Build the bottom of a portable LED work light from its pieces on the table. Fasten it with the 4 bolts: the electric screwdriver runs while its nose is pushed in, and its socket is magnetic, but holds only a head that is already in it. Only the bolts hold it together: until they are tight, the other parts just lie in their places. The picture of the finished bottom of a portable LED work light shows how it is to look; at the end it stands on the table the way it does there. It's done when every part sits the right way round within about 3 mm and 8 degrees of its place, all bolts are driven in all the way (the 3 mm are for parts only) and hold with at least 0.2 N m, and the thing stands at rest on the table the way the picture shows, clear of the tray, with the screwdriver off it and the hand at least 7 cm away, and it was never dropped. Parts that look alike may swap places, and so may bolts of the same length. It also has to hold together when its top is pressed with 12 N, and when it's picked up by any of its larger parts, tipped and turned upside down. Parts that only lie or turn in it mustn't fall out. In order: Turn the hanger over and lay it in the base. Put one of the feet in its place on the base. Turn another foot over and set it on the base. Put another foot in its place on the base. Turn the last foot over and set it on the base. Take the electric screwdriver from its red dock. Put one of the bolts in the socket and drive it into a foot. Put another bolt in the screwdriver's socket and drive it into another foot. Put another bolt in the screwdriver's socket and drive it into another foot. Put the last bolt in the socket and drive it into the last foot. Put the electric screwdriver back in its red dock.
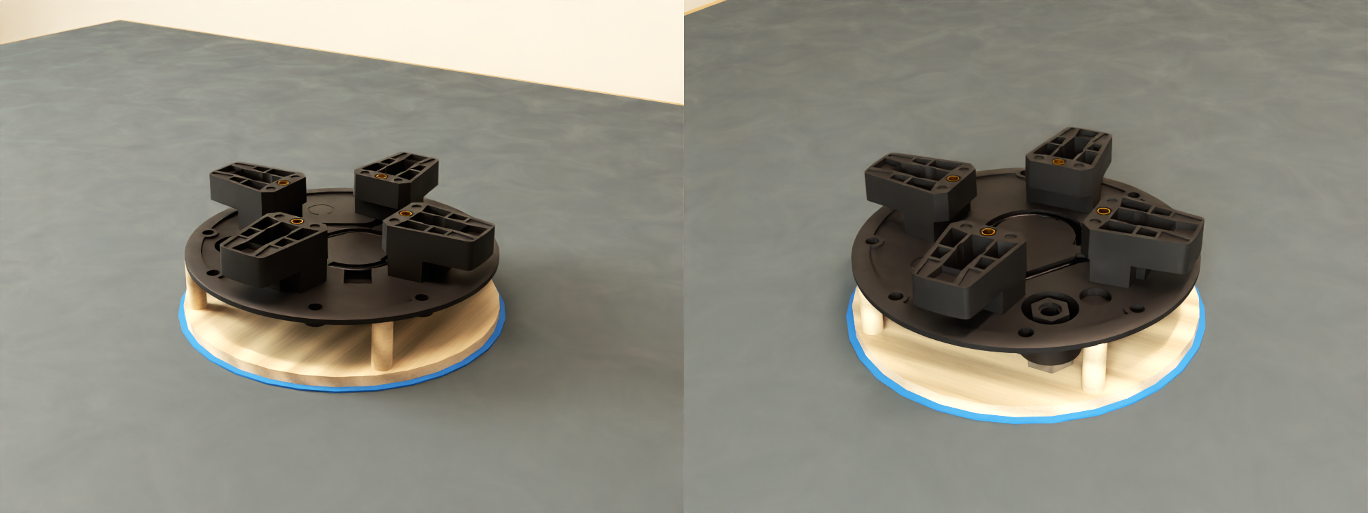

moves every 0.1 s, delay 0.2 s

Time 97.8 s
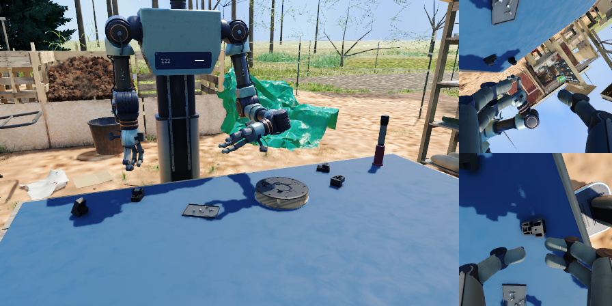C519 R416603517500600503509497600023t500479629i512519630m488519631e390565586 L496580511415523452525438426078t500548647i512452647m488452647e522564615

hold
hold
hold
hold
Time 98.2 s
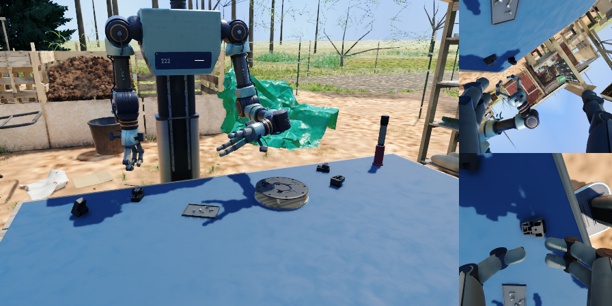C519 R416603517500600503509497600023t500479629i512519630m488519631e390565586 L496580511415523452525438426126t500575646i512427647m488427647e522564615

L504500502498501497500t500491500i500508500m500508500
L512502504495502492500t500488500i500512500m500512500
L522505507492504486500i500511499
L533508510489506481500t500492499i500510499m500510499
L540509511486508476500t500493500i500511500m500510500
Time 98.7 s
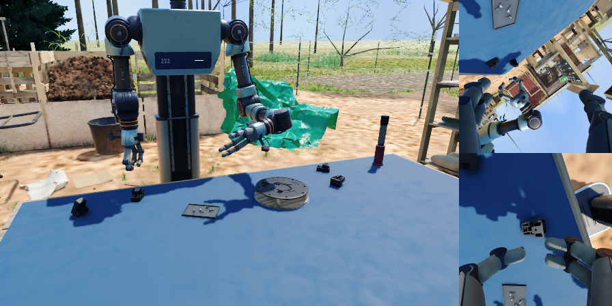C519 R416603517500600503509497600023t500479629i512519630m488519631e390565586 L499581511416526452520434428117t500568646i512434647m488434647e524563615

L543510513485510474500t500494499i500512500m500511499
L544510514486512474500t500494500i500513500m500512500
L543511513487513474500t500493500i500512500m500512500
L541510512487514474500t500492500i500505500m500511500
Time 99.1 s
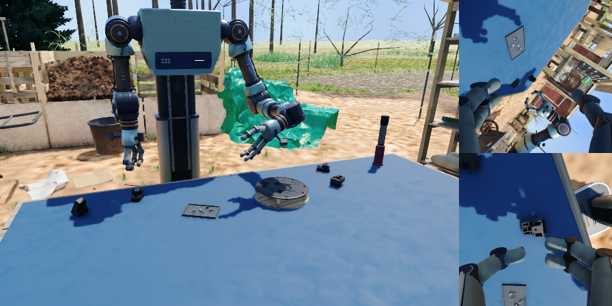C519 R416603517500600503509497600023t500479629i512519630m488519631e390565586 L516585516422545455488420441095t500558646i512447647m488446647e537559618

L542510512488516474500t500492500i500505500m500505500
L544511513489517474500t500491500i500504500m500504500
L543512513491518475500t500491500
L544512514492520475500t500501500m500504500
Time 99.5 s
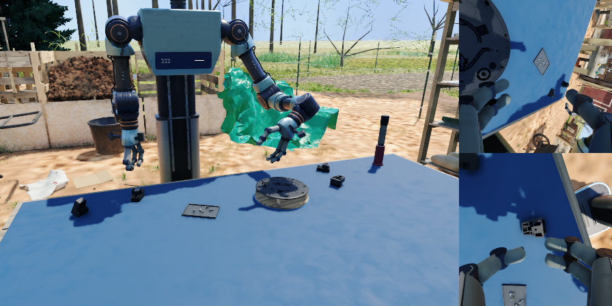C519 R416603517500600503509497600023t500479629i512519630m488519631e390565586 L536591521435565461446424464075t500550646i512456647m488458646e549553620

L544511514493521476500t500498500i500506500m500506500
L546511515494522477500t500494499i500508499m500507499
L546511515496523478500t500492499m500506499
L547511514498524478500t500498500i500496500m500496500
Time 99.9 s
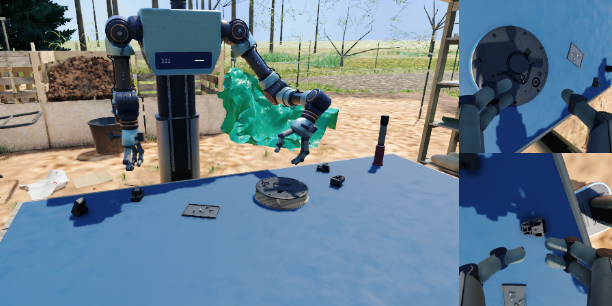C519 R416603517500600503509497600023t500479629i512519630m488519631e390565586 L556596527451582469415447493067t500545646i512461647m488462647e556548621

L546512513499524478500i500494501
L547512513500525479500
L547513514502526481500
L546513514504526483500
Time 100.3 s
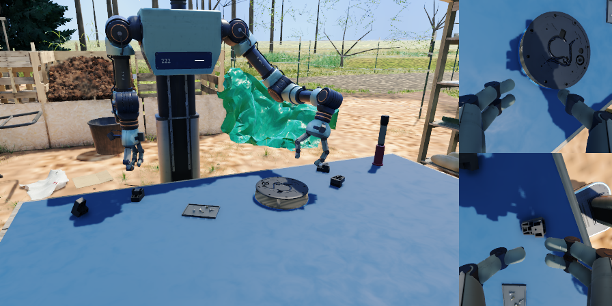C519 R416603517500600503509497600023t500479629i512519630m488519631e390565586 L577602533470593480407476527060t500540645i512462646m488463646e560544618

L546513513506526483500
L540513511506523486500
L531514508505518489500
L520516505504512493500
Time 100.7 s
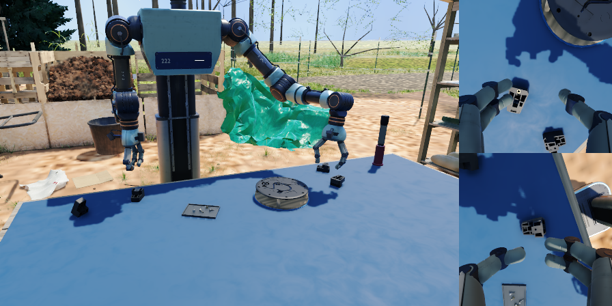C519 R416603517500600503509497600023t500479629i512519630m488519631e390565586 L599608539490599493420496560063t500541646i512460647m488460646e561543612

L508518502
L502514501
L499506501500500499500
hold
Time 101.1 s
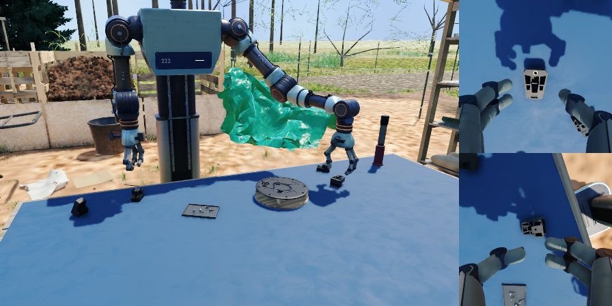C519 R416603517500600503509497600023t500479629i512519630m488519631e390565586 L609616542499600501433499574064t500541646i512460647m488460646e560543605

hold
L499498500
hold
hold
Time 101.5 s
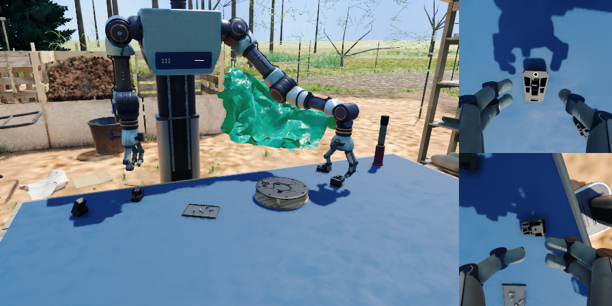C519 R416603517500600503509497600023t500479629i512519630m488519631e390565586 L609618542499600501433499574063t500541646i512460647m488460646e560543605

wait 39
L499499501
L499506501
L499514501
L500518500
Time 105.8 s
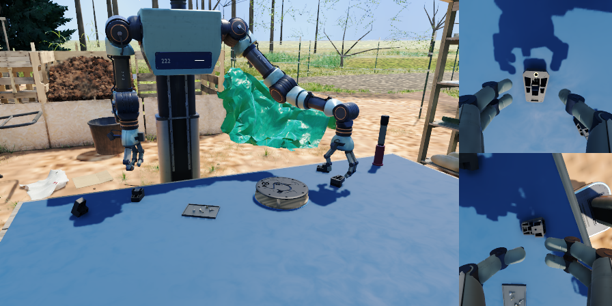C519 R416603517500600503509497600023t500479629i512519630m488519631e390565586 L609618542499600501433499574064t500541646i512460647m488460646e560543604

L500516501499500499500
L499510501
hold
hold
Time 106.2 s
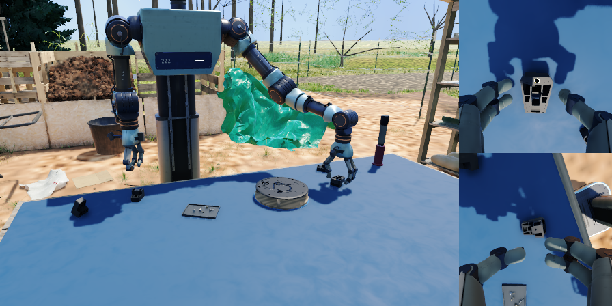C519 R416603517500600503509497600023t500479629i512519630m488519631e390565586 L609625542500600500433500574063t500541646i512460647m488460646e558544601

L499498500t500497500i500503500m500502500
Lt500489500i500511500m500511500
Lt500488500i500512500m500512500
Lt500488500i500512500m500512500
